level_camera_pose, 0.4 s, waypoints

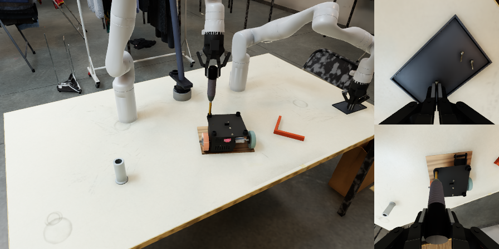R 105 482 1020, 0 94 -34, 100 -1 -2, 33. L 843 759 1226, 0 100 1, 95 0 -30, 2. Camera 787, 1 59 81, 100 -1 0
R526620505500594466600499498033 L711690556500600501595500470002

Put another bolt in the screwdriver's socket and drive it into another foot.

R526621505500594466600499498024 L711690556500600501595500470000
